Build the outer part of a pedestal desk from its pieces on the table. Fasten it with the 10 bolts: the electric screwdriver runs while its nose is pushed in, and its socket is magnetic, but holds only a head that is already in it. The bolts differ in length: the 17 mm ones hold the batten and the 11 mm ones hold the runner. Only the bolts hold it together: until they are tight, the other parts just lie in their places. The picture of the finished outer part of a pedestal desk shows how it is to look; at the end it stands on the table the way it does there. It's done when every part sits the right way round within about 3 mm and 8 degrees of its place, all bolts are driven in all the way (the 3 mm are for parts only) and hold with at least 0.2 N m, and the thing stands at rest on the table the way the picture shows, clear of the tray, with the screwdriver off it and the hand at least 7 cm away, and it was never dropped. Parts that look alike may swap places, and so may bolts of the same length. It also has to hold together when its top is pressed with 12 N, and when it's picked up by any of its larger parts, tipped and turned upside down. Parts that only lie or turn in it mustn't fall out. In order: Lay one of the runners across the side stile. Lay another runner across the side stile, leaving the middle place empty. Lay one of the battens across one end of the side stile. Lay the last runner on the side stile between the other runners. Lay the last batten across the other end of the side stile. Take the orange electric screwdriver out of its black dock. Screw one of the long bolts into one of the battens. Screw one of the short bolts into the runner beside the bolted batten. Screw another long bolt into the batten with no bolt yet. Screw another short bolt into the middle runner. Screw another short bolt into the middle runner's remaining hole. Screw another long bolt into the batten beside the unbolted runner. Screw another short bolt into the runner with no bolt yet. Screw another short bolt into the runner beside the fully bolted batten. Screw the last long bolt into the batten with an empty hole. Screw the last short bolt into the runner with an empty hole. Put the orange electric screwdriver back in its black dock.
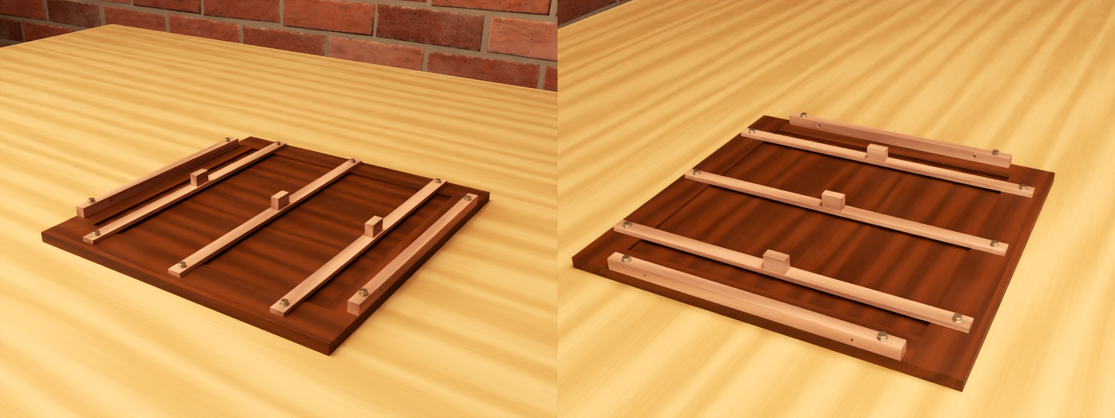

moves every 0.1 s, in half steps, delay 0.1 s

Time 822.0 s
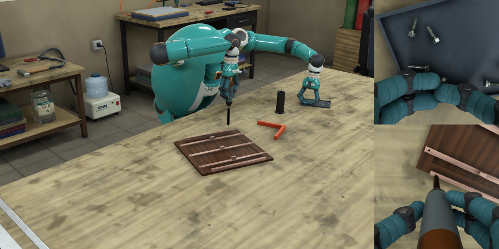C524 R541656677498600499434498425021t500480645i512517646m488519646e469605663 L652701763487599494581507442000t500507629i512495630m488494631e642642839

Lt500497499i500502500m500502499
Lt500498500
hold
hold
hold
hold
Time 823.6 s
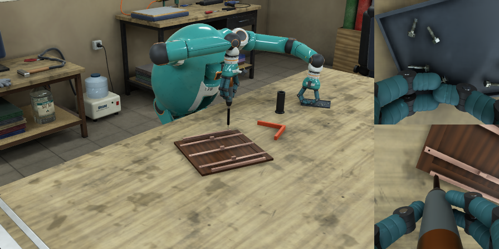C524 R541656677498600499434498425021t500480645i512517646m488519646e469605663 L652701763487599494581507442000t500505628i512495629m488495629e642642839

hold
hold
hold
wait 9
Le504486501
Re499496502 Le506470502
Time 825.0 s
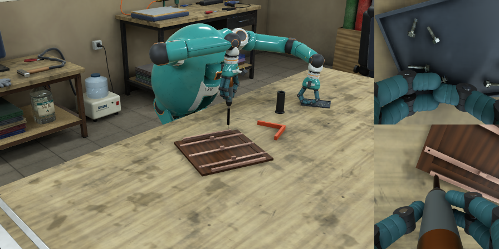C524 R541656677498600499434498425021t500480645i512517646m488519646e469605663 L652701763487599494581507442000t500505628i512495629m488495629e642642839

Le506466499
Le504466498
Le502468497
Le502470497
hold
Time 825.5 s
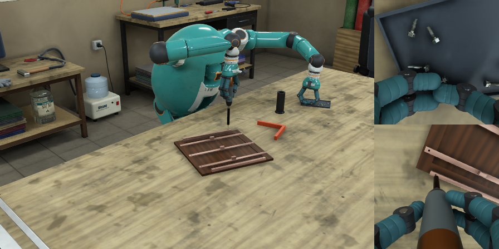C524 R541655677499600499434498425021t500480645i512517646m488519646e469605663 L652701763487599494581507442000t500505628i512496629m488495629e644633839

hold
hold
hold
hold
hold
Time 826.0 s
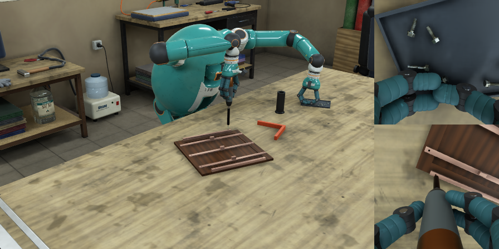C524 R541656677498600499434498425021t500480645i512517646m488519646e469605663 L652701763487599494581507442000t500505628i512496629m488495629e644631839

hold
hold
hold
hold
hold
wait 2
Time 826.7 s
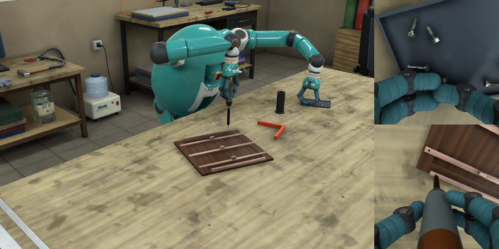C524 R541656677498600499434498425021t500480645i512517646m488519646e469605663 L652701763487599494581507442000t500505628i512496629m488495629e644631839

hold
hold
hold
hold
hold
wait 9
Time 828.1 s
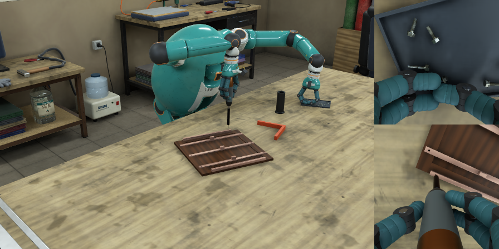C524 R541656677498600499434498425021t500480645i512517646m488519646e469605663 L652701763487599494581507442000t500505628i512496629m488495629e644631839

hold
hold
hold
hold
hold
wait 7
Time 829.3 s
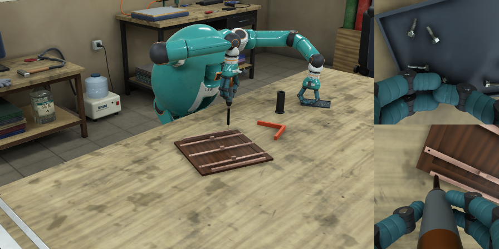C524 R541656677498600499434498425021t500480645i512517646m488519646e469605663 L652701763487599494581507442000t500505628i512496629m488495629e644631839

hold
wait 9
R502500501
R502504501
R502506501
R500508500
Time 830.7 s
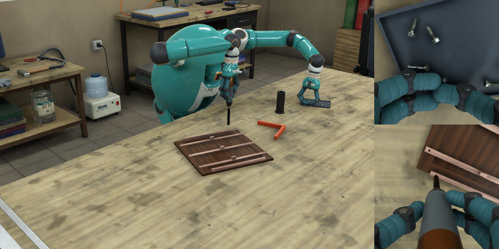C524 R541656677498600499434498425021t500480645i512517646m488519646e469605663 L652701763487599494581507442000t500505628i512496629m488495629e644631839

R500508500
R500506500
R500502500
hold
hold
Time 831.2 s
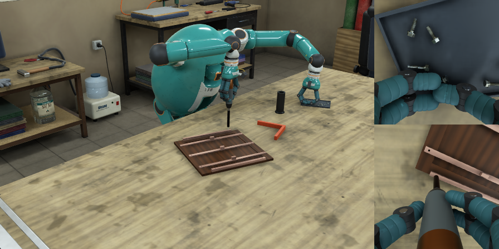C524 R541658677498600499434498425021t500480645i512517646m488519646e469606663 L652701763487599494581507442000t500505628i512496629m488495629e644631839

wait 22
R500500500
R502504501
R502508501
R499506502
R499504502
R500504500
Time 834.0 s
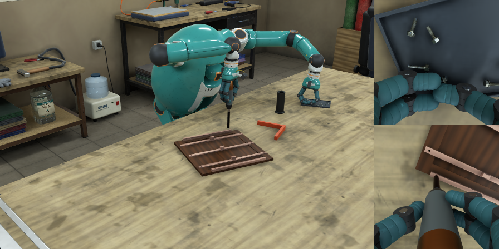C524 R541660677498600499434498425021t500480645i512517646m488519646e469606663 L652701763487599494581507442000t500505628i512496629m488495629e644631839

R500506500
R500504500
R500504500
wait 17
R501502498
R501498498
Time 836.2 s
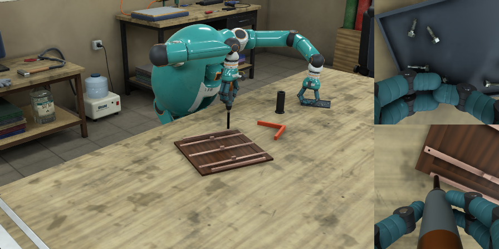C524 R541661677499600499434498425021t500480645i512517646m488519646e469607663 L652701763487599494581507442000t500505628i512496629m488495629e644631839

R501496498i500491497
R500496500
hold
hold
R502502501
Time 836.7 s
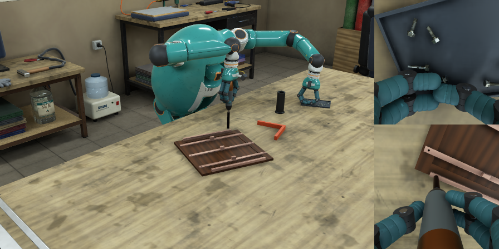C524 R541660677498600499434498425021t500480645i512517646m488519646e469607663 L652701763487599494581507442000t500505628i512496629m488495629e644631839

R502504501
R502504501
hold
hold
R500504500
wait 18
R500500500
R500498500
R500498500
hold
R500500500
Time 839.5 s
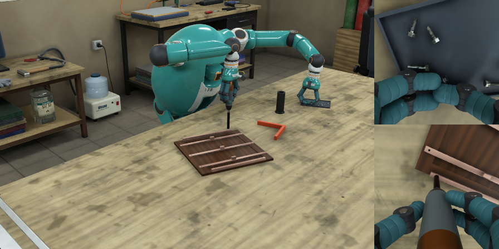C524 R541661677498600499434498425021t500480645i512517646m488519646e469607663 L652701763487599494581507442000t500505628i512496629m488495629e644631839

R500502500
R500504500
hold
R500506500
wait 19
R501502498
R501498498
R500496500
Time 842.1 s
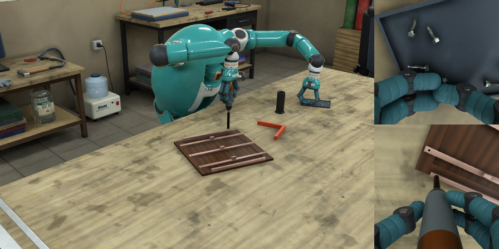C524 R541661677499600499434498425021t500480645i512517646m488519646e469607663 L652701763487599494581507442000t500505628i512496629m488495629e644631839

hold
hold
R500500503
hold
R499504502
hold
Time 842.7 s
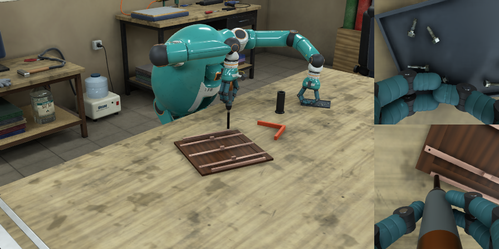C524 R541661678498600499434498425021t500480645i512517646m488519646e469607663 L652701763487599494581507442000t500505628i512496629m488495629e644631839

R500504500
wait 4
Rt500518492i500488496m500484493
R500506500t500520491i500486495m500482492
R500508500t500521491
R500508500
R500508500
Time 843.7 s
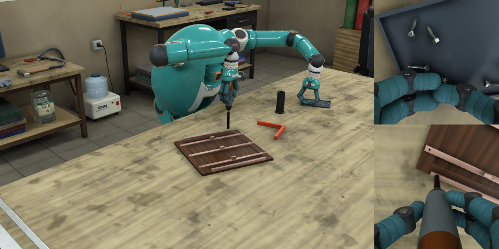C524 R541661678499600499434498425020t500481645i512517645m488518645e469607663 L652701763487599494581507442000t500505628i512496629m488495629e644631839

R500508500
R498508499
R498510499
hold
hold
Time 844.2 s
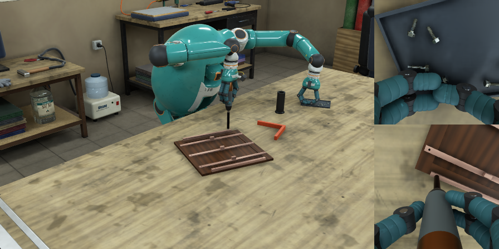C524 R541662678499600499434498425020t500481645i512517645m488518645e469607662 L652701763487599494581507442000t500505628i512496629m488495629e644631839

R501508498
hold
R500510500
hold
hold
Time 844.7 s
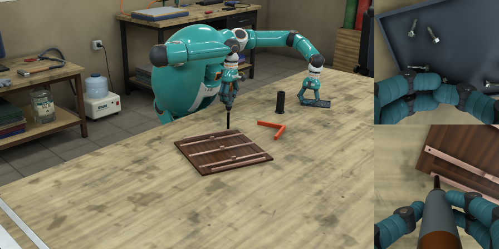C524 R541662678499600499434498425020t500481645i512517645m488518645e469607662 L652701763487599494581507442000t500505628i512496629m488495629e644631839

hold
hold
hold
hold
Re507560487
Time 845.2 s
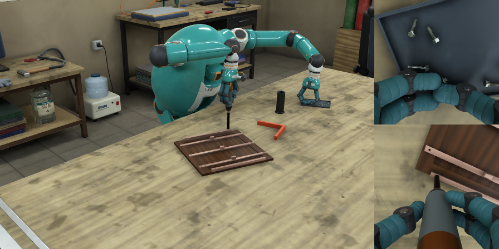C524 R541662678499600499434498425020t500481645i512517645m488518645e469607662 L652701763487599494581507442000t500505628i512496629m488495629e644631839

R498510499 Le499498502
R498510499502500501500e501524496 L500500500
Rt500521490i500485494m500484494 L503492500
R499512502 L500482500499502502500
L497460490496506502500m500501500
